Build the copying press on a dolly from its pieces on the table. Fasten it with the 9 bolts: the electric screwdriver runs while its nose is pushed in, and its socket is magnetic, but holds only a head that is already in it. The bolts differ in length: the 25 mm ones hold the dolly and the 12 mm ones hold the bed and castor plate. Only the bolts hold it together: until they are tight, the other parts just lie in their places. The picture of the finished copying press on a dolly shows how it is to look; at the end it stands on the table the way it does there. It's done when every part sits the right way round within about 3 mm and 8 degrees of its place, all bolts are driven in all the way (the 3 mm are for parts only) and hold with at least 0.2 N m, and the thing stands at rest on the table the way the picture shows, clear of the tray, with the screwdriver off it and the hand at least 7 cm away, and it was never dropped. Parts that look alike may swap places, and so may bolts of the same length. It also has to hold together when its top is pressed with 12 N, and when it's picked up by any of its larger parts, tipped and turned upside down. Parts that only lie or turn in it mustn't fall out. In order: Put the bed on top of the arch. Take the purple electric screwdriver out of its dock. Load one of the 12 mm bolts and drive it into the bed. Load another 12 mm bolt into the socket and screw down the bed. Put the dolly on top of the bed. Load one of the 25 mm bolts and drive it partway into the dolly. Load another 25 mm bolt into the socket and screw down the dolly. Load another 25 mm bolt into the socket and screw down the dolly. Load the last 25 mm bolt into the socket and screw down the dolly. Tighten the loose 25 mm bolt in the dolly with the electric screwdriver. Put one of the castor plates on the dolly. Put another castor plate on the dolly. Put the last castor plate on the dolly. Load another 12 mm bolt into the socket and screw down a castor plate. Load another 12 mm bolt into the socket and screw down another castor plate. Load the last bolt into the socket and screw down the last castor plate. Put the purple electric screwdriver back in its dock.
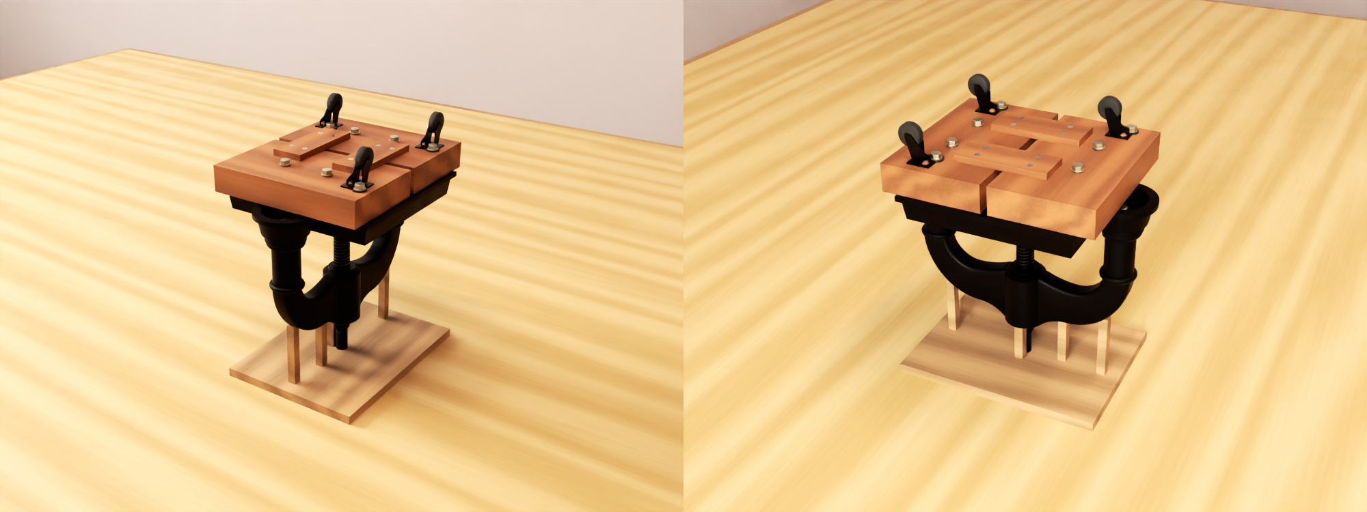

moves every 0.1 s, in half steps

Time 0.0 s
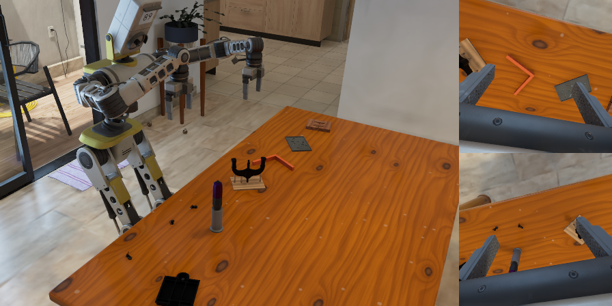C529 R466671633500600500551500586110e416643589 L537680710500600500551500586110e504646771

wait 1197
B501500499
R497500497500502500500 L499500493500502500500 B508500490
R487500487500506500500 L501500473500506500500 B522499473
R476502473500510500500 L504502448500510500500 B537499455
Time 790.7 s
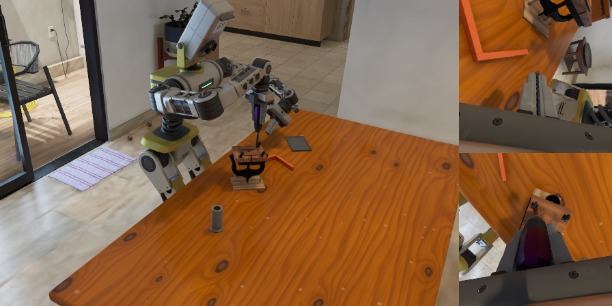C529 R540685653501600501567500426033e493649601 L556722704448550430425434508002e550687806

L486452473430528459500
L490452475429522455500e485508510
L492456475432516452500
L491462474440512456500
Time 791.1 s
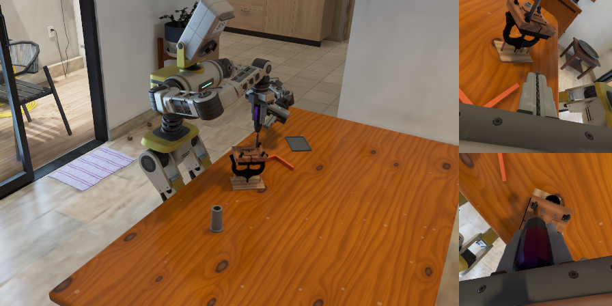C529 R540685653501600501567500426033e493649601 L553711699450528418414476544002e547690807

L489468470452508464500
L487478469466506474500
L486486470479504484500
L488494476
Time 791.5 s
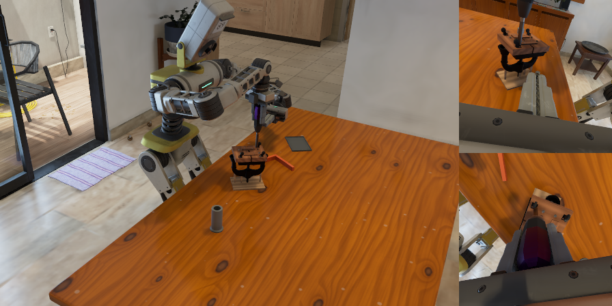C529 R540685653501600501567500426033e493649601 L550707693451517415414502550002e545697805

L492498484
hold
hold
hold
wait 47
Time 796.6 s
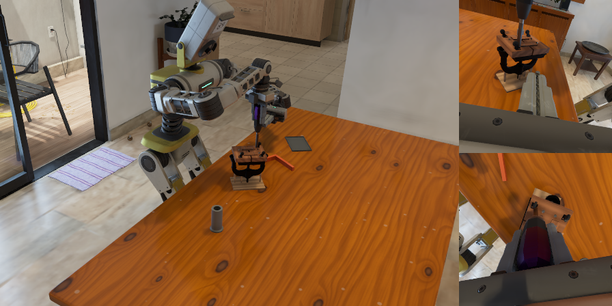C529 R540685653501600501567500425033e493649601 L550707691451518415414501550002e546698804

hold
R502512499
R502510499e496492498
R500506500
R500500500e492482499
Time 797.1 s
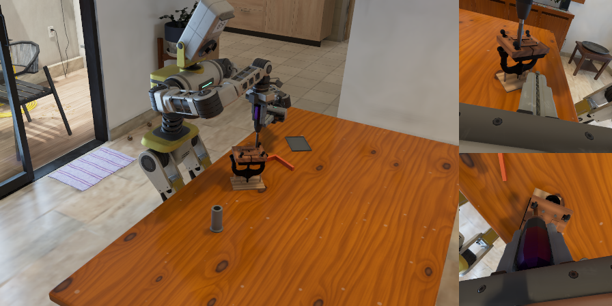C529 R540685653501600501567500425033e493647601 L550707691451518415414501550002e546698804

R500490500
R500482500
R500474503500502500500
R502464509500506500500e499470511
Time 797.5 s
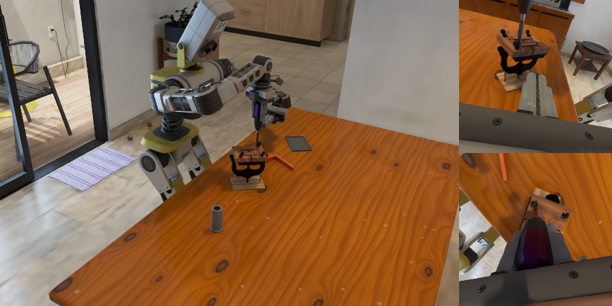C529 R540682653500600501566501425033e492644601 L550707691451518415414501550002e546698804

R505464525500518500500e501452523
R507464541500532500500
R511466561499548498500
R515472578499560498500
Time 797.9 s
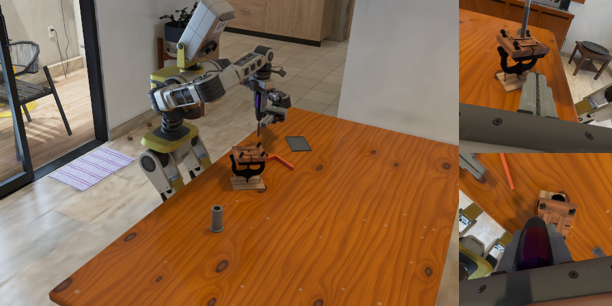C529 R542675661500600501547500412033e495634608 L550707691451518415414501550002e546698804

R518476594502568499500
R519478598502574499500
R518484591500570500500
R517492584500562500500
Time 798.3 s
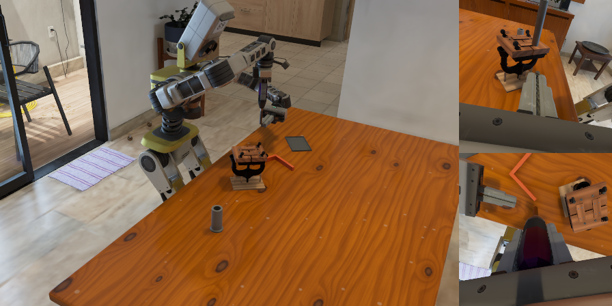C529 R546670682501600500497500400033e502627625 L550707691451518415414501550002e546698804

R514498564502550499500
R510504544502536499500
R505508522500520500500
R500510510
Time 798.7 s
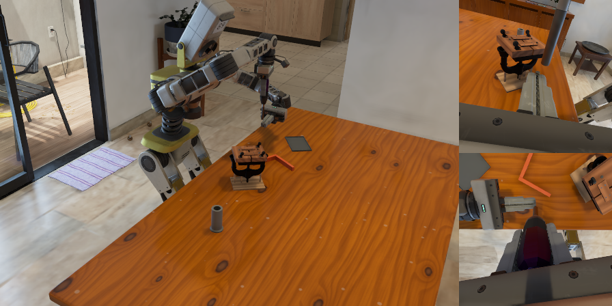C529 R548671692501600501470501405033e505625634 L550707691451518415414501550002e546698804

R500508503
R498502501500500500500
hold
R500498500
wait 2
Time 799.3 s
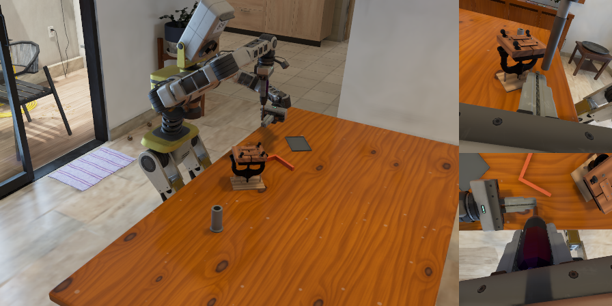C529 R548672693501600500469501405033e506625634 L550707691451518415414501550002e546698804

hold
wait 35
R505502496
R511506494
R509506495
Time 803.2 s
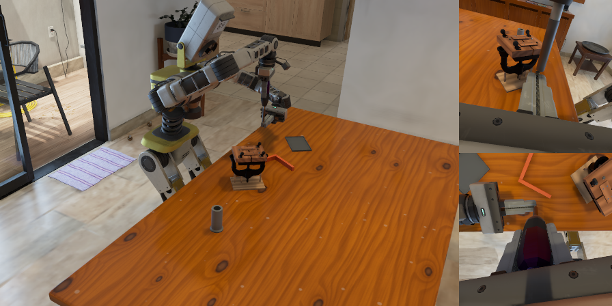C529 R549673692500600500469501405033e506626634 L550707691451518415414501550002e546698804

R503506500
R500504500
R500504500500498500500
R499502498500484500500
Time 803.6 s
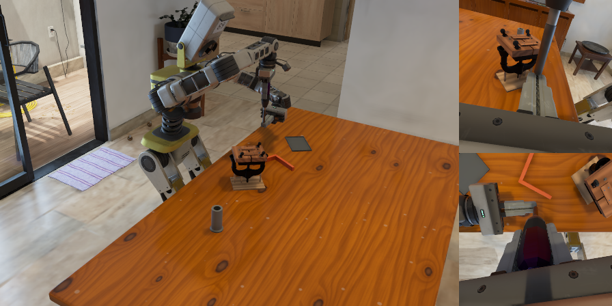C529 R550675692501600501471501404033e506626634 L550707691451518415414501550002e546698804

R500500500500470500500
R500500500500464500500
R500500500500464500500
R498498501500464500500
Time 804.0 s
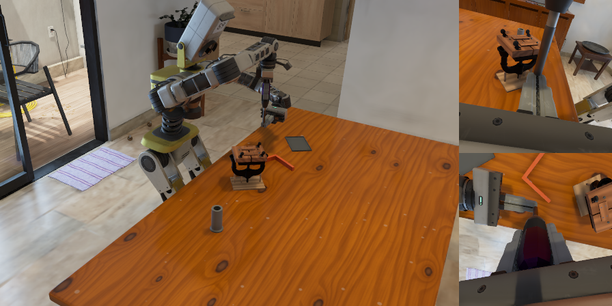C529 R550675692501600501497501400033e507628633 L550707691451518415414501550002e546698804

R500498500500464500500
R500498500500464500500
R500500500500464500500
R500498500500464500500
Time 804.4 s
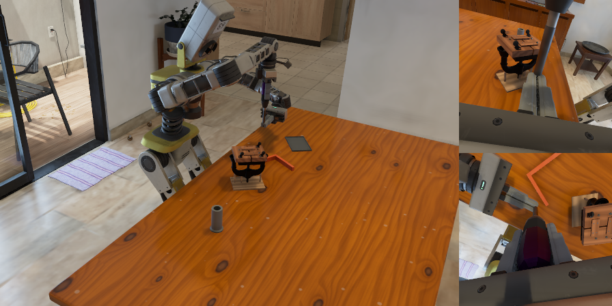C529 R550675692501600501524500403033e508630633 L550707691451518415414501550001e546698804

R500498500500464500500
R500498500500464500500
R499498498500464500500
R500498500500464500500
